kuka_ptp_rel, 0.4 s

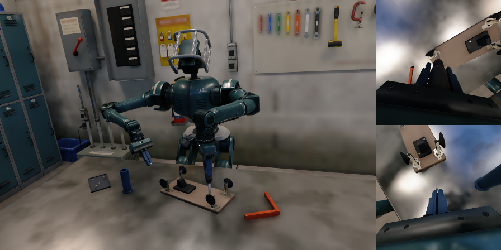R joints 75 60 -88 120 -103 47 1, 441 -124 83, 30 53 -79, 87 -49 0, 2. L joints 96 28 -92 55 -86 94 -32, 606 235 169, 0 -1 -100, -86 -51 0, 36. Torso joints 309. Base. Camera 1493 541 677, -87 -36 -32, -35 93 -10

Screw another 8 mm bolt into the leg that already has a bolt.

R: PTP_REL {A1 0.00, A2 0.10, A3 0.01, A4 0.13, A5 -0.05, A6 -0.03, A7 0.04}
R: GRIP(0.0)
L: PTP_REL {A1 -0.03, A2 0.21, A3 -0.01, A4 0.48, A5 -0.04, A6 -0.10, A7 0.26}
L: GRIP(0.0)
